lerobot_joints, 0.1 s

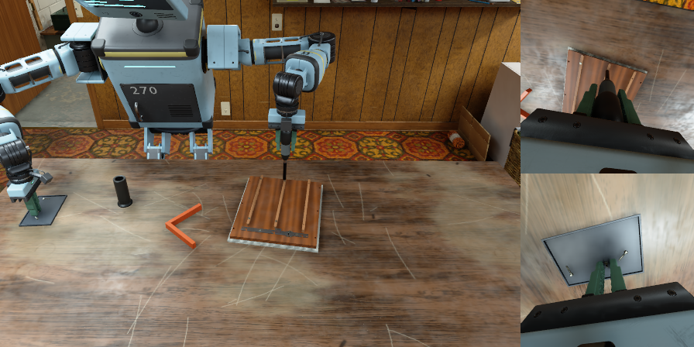R joints 109 56 -103 97 -98 71 -51, 506 -338 775, 0 0 -100, 100 6 0, 12. L joints 49 96 -23 123 -86 86 -155, 364 455 927, 0 0 -100, 9 100 0, 36. Torso joints 395. Base. Camera 1488 387 1587, -83 -1 -56, -1 100 0
{"right_j1.pos": 109.1, "right_j2.pos": 56.0, "right_j3.pos": -102.9, "right_j4.pos": 96.9, "right_j5.pos": -97.7, "right_j6.pos": 70.9, "right_j7.pos": -50.7, "right_grip.pos": 11, "left_j1.pos": 49.3, "left_j2.pos": 95.6, "left_j3.pos": -23.2, "left_j4.pos": 122.6, "left_j5.pos": -86.5, "left_j6.pos": 85.5, "left_j7.pos": -155.0, "left_grip.pos": 33, "t1.pos": 395.1, "forward.pos": 0.0, "left.pos": 0.0, "turn_left.pos": 0.0}

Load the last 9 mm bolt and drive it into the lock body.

{"right_j1.pos": 109.1, "right_j2.pos": 56.3, "right_j3.pos": -102.9, "right_j4.pos": 96.9, "right_j5.pos": -97.6, "right_j6.pos": 70.9, "right_j7.pos": -51.1, "right_grip.pos": 11, "left_j1.pos": 49.4, "left_j2.pos": 95.5, "left_j3.pos": -23.0, "left_j4.pos": 122.6, "left_j5.pos": -86.3, "left_j6.pos": 85.8, "left_j7.pos": -155.0, "left_grip.pos": 0, "t1.pos": 395.2, "forward.pos": 0.0, "left.pos": 0.2, "turn_left.pos": 0.0}
